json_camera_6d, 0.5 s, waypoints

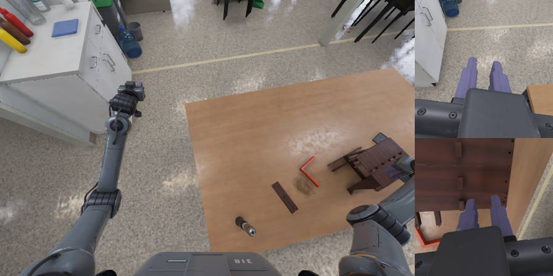R 850 167 638, 22 44 87, 60 64 -48, 22. L -341 -259 674, -14 -66 74, 98 1 20, 22. Base. Head 0 68. Camera 865, 0 -38 -93
{"right": {"position": [0.850, 0.167, 0.638], "rotation": [0.766, -0.632, 0.119, 0.602, 0.641, -0.476], "gripper": 0.022}, "left": {"position": [-0.341, -0.259, 0.674], "rotation": [0.135, -0.755, -0.642, 0.980, 0.008, 0.197], "gripper": 0.022}, "base": [0.000, 0.000, 0.000], "head": [0.001, 1.186]}

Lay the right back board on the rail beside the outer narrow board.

{"right": {"position": [0.859, 0.173, 0.634], "rotation": [0.534, -0.827, 0.175, 0.729, 0.346, -0.591], "gripper": 0.022}, "left": {"position": [-0.341, -0.258, 0.674], "rotation": [0.135, -0.755, -0.642, 0.980, 0.008, 0.197], "gripper": 0.022}, "base": [0.000, 0.000, 0.000], "head": [0.001, 1.186]}
